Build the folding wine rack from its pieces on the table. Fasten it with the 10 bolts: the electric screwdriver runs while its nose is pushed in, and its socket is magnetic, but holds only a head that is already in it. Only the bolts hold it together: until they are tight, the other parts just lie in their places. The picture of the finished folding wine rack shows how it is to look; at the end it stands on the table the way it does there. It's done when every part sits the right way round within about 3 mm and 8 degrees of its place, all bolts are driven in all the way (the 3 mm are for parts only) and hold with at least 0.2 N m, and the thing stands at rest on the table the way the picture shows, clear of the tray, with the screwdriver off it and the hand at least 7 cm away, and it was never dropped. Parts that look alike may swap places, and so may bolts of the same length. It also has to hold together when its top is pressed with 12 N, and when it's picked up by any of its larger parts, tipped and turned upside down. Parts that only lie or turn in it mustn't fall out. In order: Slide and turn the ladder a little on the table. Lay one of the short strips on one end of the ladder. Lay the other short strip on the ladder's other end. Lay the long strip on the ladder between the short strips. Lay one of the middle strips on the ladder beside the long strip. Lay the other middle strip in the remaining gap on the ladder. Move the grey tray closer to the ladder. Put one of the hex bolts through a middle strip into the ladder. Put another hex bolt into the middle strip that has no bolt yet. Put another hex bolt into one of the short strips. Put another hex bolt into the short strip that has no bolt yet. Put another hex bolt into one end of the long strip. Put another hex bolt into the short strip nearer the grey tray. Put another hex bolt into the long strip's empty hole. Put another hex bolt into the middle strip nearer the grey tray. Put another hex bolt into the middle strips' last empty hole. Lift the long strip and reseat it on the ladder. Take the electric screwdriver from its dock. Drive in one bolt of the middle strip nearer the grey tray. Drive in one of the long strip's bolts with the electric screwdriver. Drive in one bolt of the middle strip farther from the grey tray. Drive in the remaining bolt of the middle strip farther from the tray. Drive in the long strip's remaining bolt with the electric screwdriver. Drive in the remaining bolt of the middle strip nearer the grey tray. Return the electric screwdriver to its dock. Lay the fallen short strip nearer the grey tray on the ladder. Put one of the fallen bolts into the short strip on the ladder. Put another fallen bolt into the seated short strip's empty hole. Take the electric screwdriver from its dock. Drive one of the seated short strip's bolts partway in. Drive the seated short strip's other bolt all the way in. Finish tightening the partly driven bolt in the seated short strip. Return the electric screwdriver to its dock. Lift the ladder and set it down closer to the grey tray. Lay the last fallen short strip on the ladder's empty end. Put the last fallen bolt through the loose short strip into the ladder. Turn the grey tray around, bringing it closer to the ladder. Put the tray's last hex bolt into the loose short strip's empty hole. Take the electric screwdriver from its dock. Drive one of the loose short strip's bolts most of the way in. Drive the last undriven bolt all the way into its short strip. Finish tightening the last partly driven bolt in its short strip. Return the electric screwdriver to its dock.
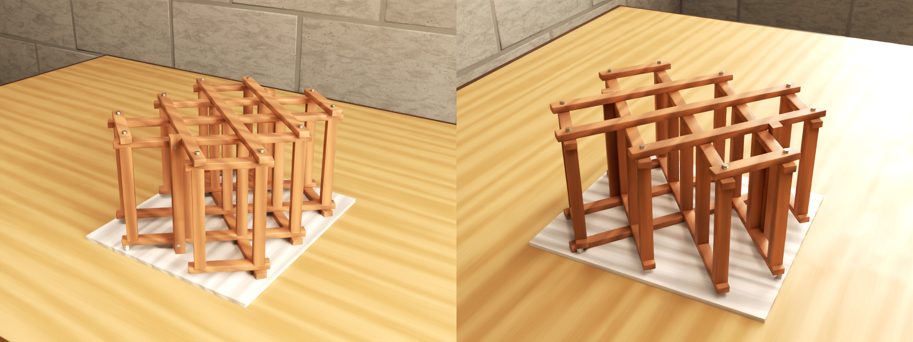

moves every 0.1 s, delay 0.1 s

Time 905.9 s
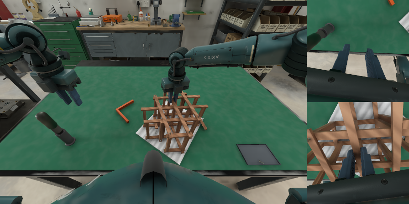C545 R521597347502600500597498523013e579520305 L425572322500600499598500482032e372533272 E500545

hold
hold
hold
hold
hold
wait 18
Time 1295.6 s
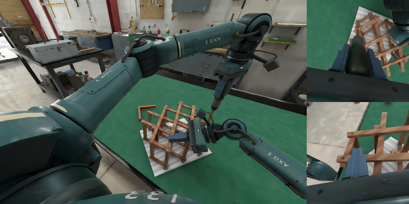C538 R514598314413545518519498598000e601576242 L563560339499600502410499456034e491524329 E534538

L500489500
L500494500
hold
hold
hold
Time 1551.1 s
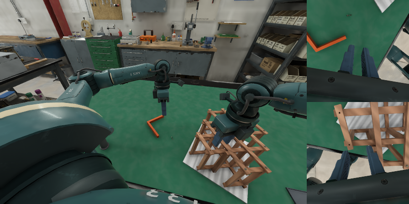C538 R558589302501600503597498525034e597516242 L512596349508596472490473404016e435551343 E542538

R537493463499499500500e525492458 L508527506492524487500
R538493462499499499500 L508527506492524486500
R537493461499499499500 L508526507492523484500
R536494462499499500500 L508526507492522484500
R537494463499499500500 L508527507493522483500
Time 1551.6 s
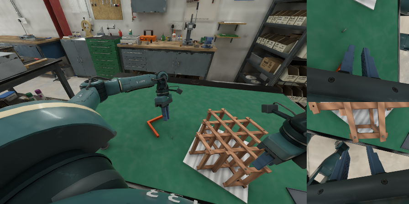C538 R576585283502600502596498526034e611513219 L516609353514588454447467422016e441559343 E542538

R537494463499499500500 L508527506493521482500
R537494462499499500500e509503451 L508527506493520480500
R537493461499499500500 L508526506494520479500
R536493463 L508526506494520478500
R535494464499499500500 L507526504495519478500
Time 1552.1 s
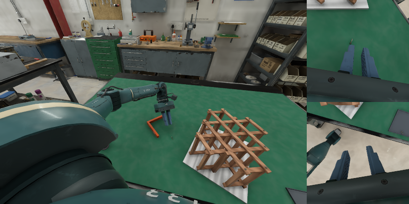C538 R597582261501600501596499528034e617516192 L521625356521573434411486456016e453569342 E542538

R534494466499499499500 L506524500497512486500
R530494469499499499500 L504522497499504495500
R521495478 L503516496
R513497488 L502510497
R506499495
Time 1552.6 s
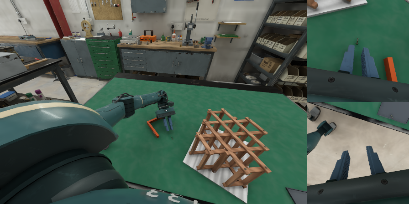C538 R611579246501600501595498530034e616522173 L523636356523565428405499470016e468575339 E542538

hold
hold
hold
hold
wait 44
L500500499500500500503
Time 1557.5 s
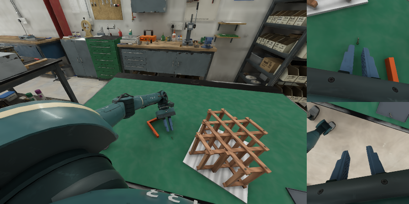C538 R612579245502600500595498530034e615523171 L523636355523566428405499469016e468575338 E542538

L500501498
L501501495500500500495
L504502490
L505503487
L505505487
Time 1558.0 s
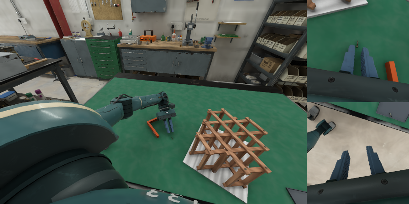C538 R612579245502600500595498530034e615523171 L524637353522566428405499470014e466576338 E542538

L504506488
L503507491
L501505495
L501504498
hold
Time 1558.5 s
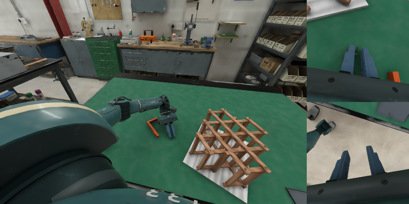C538 R612579245502600500595498530034e615523171 L526640348523566428405499469014e463578337 E542538

L500501500
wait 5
L500501500
L500502500
L501503500
hold
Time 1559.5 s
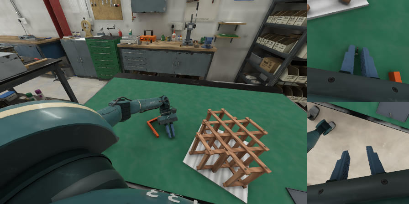C538 R612579245502600500595498530034e615523171 L526641348523566428405499469014e463579337 E542538

L500502500
L499502500
L500503500
L500500500
hold
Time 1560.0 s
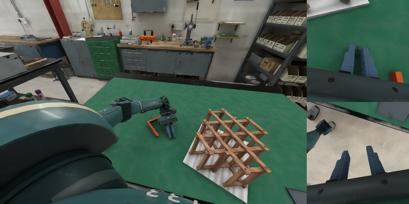C538 R612579245502600501595498530034e616523171 L526642348523566428405499469014e464579337 E542538

hold
hold
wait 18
L500500500500500500486
hold
hold
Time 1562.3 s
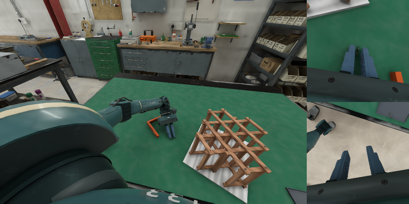C538 R612579245502600500595498530034e615523171 L526642348523566428405499469013e464579337 E542538

hold
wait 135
L500498500
L500495500
L502486500501501499500
L504478501502502499500
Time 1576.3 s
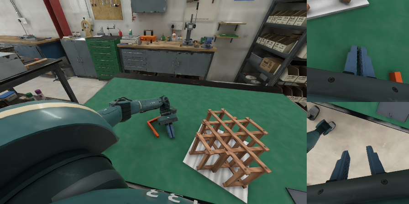C538 R612579245502600500595498530034e615523171 L526641348522566428405499469006e463579337 E542538

L509470503508506498500
L513466504516511496500
L517465505521515494500
L518465506522516494500
L518466505522517493500
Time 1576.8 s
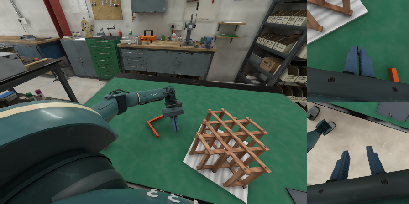C538 R612579245502600500595498530034e616523171 L532625349517578440402510485006e460571341 E542538

L518468503522517493500
L517468501522517493500
L516469500522517492500
L515471497521518492500
L513473495520518492500
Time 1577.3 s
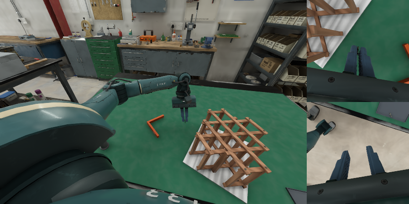C538 R612579245502600500595498530034e615523171 L541607350515595472405522523006e460561344 E542538

L512474492519519491500
L511475489519520491500
L510477485519520491500
L508480482518520491500
L506482479517521491500
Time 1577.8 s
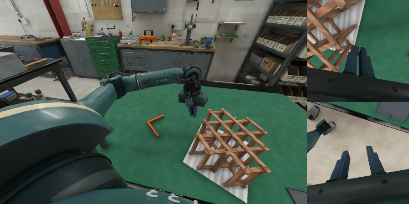C538 R612579245502600500595498530034e615523171 L547593345526597500424520562006e459555346 E542538

L503484475517522491500
L501489472515522491500
L498493468514522491500
L496499468513521492500
L495504472511519493500
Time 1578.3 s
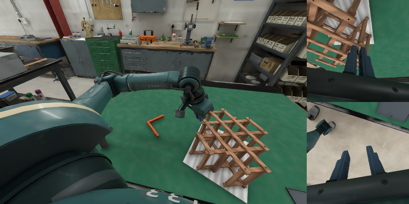C538 R612579245502600500595498530034e615523171 L548586330545588514457508590006e454554346 E542538

L496510480507513496500
L498513489
L499514496500502500500
L500513499
L499510500
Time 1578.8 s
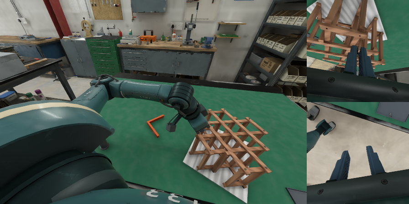C538 R612579245502600500595498530034e615523171 L546591321554583514476499597006e450557345 E542538

L500506500
L500503500
hold
hold
hold
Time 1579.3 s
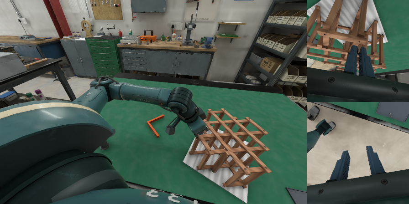C538 R612579245502600500595498530034e615523171 L546594321554583513477500597006e449558345 E542538

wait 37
L500503500
L500505500
L500506500
L500505500
L500504500
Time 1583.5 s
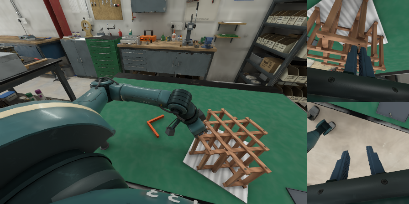C538 R612579245502600500595498530034e615523171 L546595321554583513477500597006e449559344 E542538

L500503500
L500503500
hold
L500502500
L500502500
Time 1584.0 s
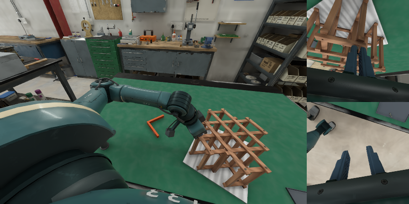C538 R612579245502600500595498530034e615523171 L546597321554583513477500597006e449560344 E542538

L500503500
hold
L500502500
L500502500
L499502501
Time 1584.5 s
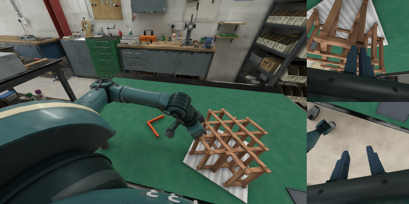C538 R612579245502600500595498530034e615523171 L546598321554583513477500597006e449560344 E542538

L499502500
L500502500
L500502499
L500502500
hold
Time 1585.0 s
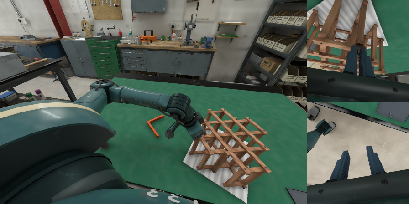C538 R612579245502600500595498530034e615523171 L546599321554583513477499597006e448561344 E542538

L500501500
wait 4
L500501500500500500514
L500501500500500500510
hold
hold
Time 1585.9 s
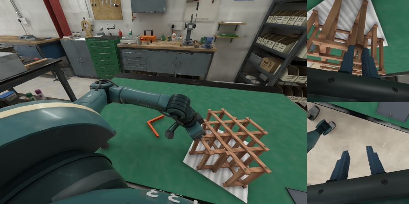C538 R612579245502600500595498530034e615523171 L546600321554583513477500597016e448561344 E542538

hold
hold
L500499500
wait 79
E492501
E470502
E438505
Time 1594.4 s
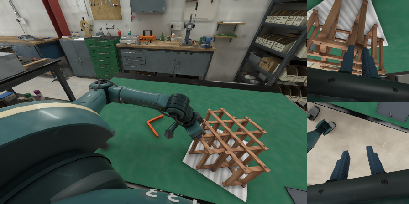C538 R612579247502600501595498531034e616523173 L545599322554583514475499597016e446561343 E541538

E404508
E376510
E358511
E353512
E360511
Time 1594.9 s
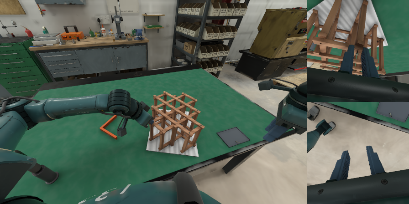C541 R584578306501600501563498577034e627522246 L487598333538583541427499568016e392560298 E509541

E380510
E410507
E446505
hold
hold
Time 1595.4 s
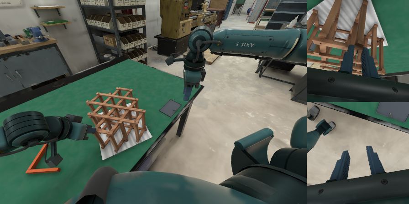C543 R533577339500600502516498599034e601521309 L436597314512583554403499523016e371559237 E479543

hold
hold
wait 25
R500500500500500500540
R500502502500502500540 L500498499
R500504505500506500540 L500495498
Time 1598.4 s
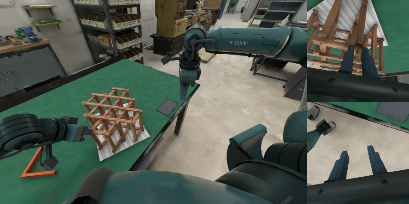C544 R530577340500600502513498599043e598520312 L433597312511583555402500520016e371559233 E477543

R499509511500513500540 L499488496
R499514516500520500540 L498483493
R499518521500525500540 L494479490
R499520523500528500536 L490477487499499500500
R499520524501530500500 L480480483492495499500
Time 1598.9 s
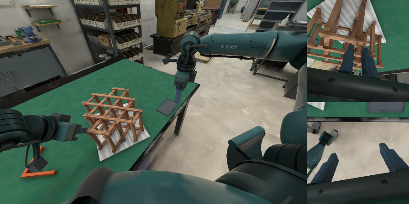C544 R529583348501600501544498590088e595522315 L431589308510583555402500519016e369555231 E477543

R499521524501530500500e488501509 L470483479484490498500
R498521524500529500500 L463486477480487498500
R498522524500529501500 L459487475480487498500
R498522524501529501500 L457488474480486499500
R498521524501529500500 L458488474480486500500
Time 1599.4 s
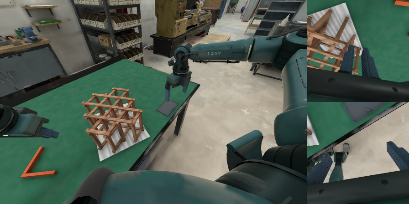C544 R528595360501600500585499553110e589524320 L413581297505595530400505499016e366547223 E477543

R499520524500529500500 L461489476481487501500
R499520524500529500500 L465490479484489502500
R499521524501530500500 L475493485488492502500
R499521524501529500500e481507509 L485496491493495502500
R499520524500529500500 L493499496497497501500
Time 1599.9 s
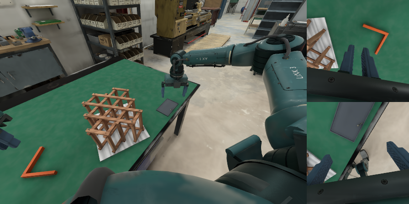C544 R526606374502600500600498501110e580528325 L396576287500600504402500479016e365543220 E477543

R499520524500530500500
R499520524501535500500
R499520523501538500500
R499521519501527500500
R499521514500511500500
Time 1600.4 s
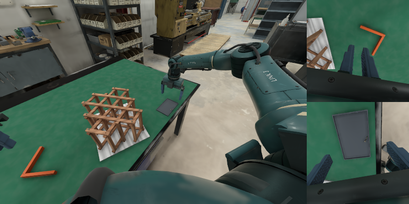C544 R526617387502600499582498444110e569534330 L395576287499600502403499477016e365542220 E477543

R500516508
R500509504
R500504501
hold
R500500500
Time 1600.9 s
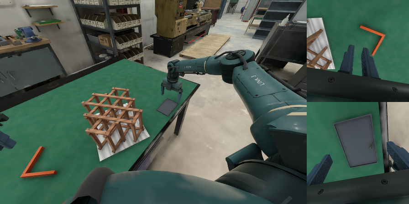C544 R525623390502600498580498440110e563540331 L395576287499600502403499477016e365542220 E477543

hold
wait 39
R499502500
R499504499
R498510498
R497517496
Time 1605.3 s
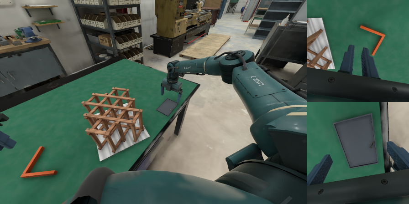C544 R525624390502600499580498440110e563540331 L395576287499600502403499477016e365542220 E477543

R496523495
R495526495501500500500
R496525495
R497521496
R499517498
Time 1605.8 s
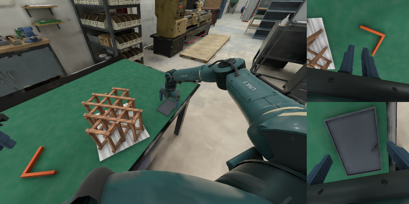C544 R523636387502600499580498440110e561546331 L395576287499600502403499477016e365542220 E477543

R499514499
R499509500
R499505500
hold
hold
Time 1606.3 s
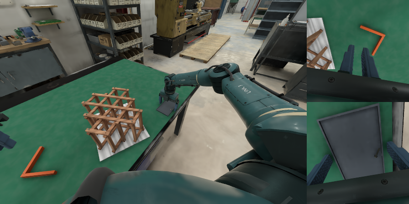C544 R523641387502600499580498440110e559550331 L395576287499600502403499477016e365542220 E477543

R501500500
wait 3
R500500500500500500460
R500500500500500500460
R500500500500500500460
R500500500500500500460
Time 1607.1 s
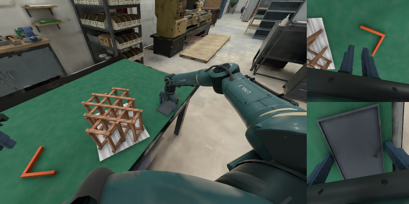C544 R523641387502600499580498440100e559550331 L395576287499600502403499477016e365542220 E477543

R500500500500500500490
R500500500500500500490
R500500500500500500490
hold
hold
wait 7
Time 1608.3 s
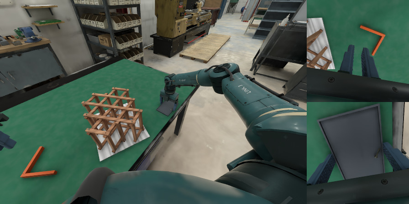C544 R523641387502600499580498440096e559550331 L395576287499600502403499477016e365542220 E477543

hold
hold
hold
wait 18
R500500500500500500500
hold
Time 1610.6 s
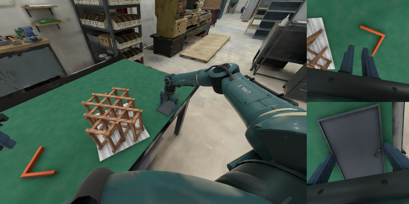C544 R523641387502600499580498440096e559550331 L395576287499600502403499477016e365542220 E477543

hold
hold
hold
hold
hold
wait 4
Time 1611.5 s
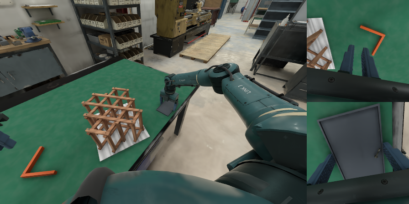C544 R523641387502600499580498440096e559550331 L395576287499600502403499477016e365542220 E477543

hold
hold
hold
hold
hold
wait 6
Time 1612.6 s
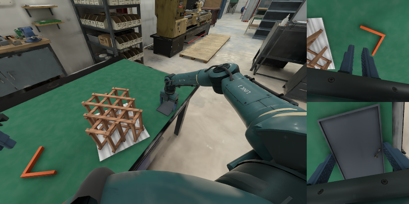C544 R523641387502600499580498440096e559550331 L395576287499600502403499477016e365542220 E477543

R500499500
R500496500
R500491500
R500482500
R499476500500499500500
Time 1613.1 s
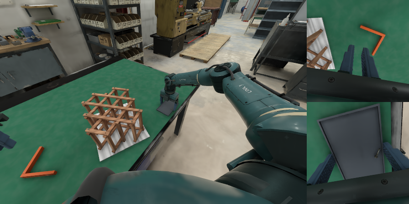C544 R523640386502600499580498440096e559549331 L395576286499600502403499477016e365542219 E477543

R498475499500497500500
R497481498500490500500
R496488498500476500500e501492500
R495495496500467500500
R494497496500468500500
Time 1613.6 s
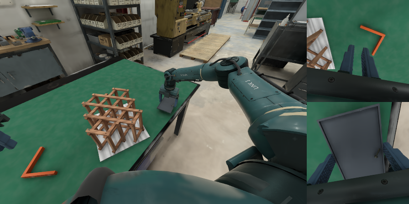C544 R522633386502600499589498455096e562545331 L395576286499600502403499477016e365543219 E477543

R494498495500471500500
R494497496500472500500
R495497496500473500500
R495498496500473500500
R494498496500472500500
